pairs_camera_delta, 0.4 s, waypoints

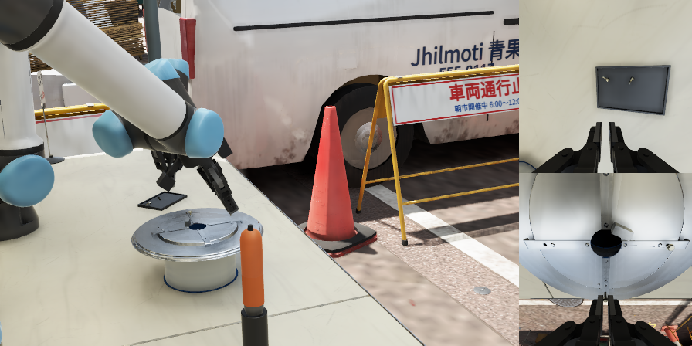R -62 53 1210, 45 81 39, -31 -27 91, 6. L -231 11 1596, -6 100 4, 49 0 87, 10. Camera 557, -4 -95 -30

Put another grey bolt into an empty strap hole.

R: position x=+0 y=+0 z=+0 rotation rx=+0.0 ry=+0.0 rz=+0.0 grip=-6 | L: position x=-26 y=+6 z=+35 rotation rx=+12.5 ry=+25.2 rz=-1.0
